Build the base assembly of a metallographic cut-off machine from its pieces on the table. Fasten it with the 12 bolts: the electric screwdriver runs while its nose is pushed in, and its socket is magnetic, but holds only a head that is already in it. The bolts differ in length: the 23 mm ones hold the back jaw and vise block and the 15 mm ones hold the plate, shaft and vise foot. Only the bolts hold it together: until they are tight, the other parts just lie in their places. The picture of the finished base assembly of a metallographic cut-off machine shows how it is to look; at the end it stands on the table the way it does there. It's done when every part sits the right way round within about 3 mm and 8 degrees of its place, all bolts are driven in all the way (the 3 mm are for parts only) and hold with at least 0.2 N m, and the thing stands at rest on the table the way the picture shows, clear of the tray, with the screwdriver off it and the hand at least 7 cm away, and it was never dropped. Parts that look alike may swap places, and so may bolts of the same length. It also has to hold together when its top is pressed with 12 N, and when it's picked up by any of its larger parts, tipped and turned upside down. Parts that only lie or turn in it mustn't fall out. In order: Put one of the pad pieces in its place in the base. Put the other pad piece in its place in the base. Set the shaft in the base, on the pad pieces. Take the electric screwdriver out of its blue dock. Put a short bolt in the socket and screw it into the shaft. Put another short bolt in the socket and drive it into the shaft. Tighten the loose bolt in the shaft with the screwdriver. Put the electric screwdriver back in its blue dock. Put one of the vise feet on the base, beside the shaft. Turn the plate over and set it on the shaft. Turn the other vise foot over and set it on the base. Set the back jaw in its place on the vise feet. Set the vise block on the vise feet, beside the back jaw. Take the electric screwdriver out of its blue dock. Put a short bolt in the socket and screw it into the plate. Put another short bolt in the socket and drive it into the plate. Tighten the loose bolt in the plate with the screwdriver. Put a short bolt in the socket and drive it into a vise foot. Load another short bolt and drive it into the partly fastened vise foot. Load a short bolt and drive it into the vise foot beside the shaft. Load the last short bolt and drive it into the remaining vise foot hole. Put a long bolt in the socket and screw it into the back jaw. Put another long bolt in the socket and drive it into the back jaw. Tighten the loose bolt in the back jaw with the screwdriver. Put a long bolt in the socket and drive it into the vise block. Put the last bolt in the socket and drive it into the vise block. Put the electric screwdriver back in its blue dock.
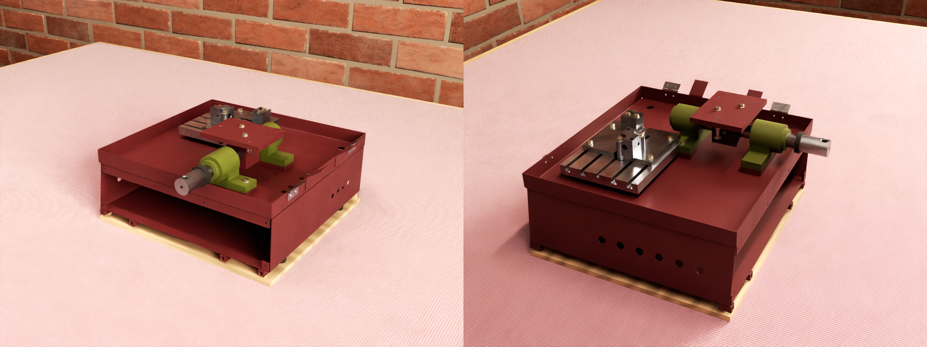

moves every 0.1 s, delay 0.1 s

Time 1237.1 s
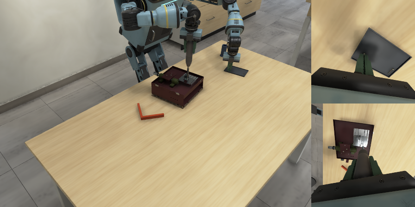C539 R544682586500600500596500473036e467634585 L626757660500600501597501475002e624655722

hold
R500500501
hold
hold
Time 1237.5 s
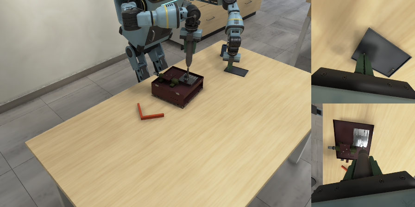C539 R544682586500600500596500473036e467634585 L627757660500600501597501475002e624655722

hold
hold
hold
hold
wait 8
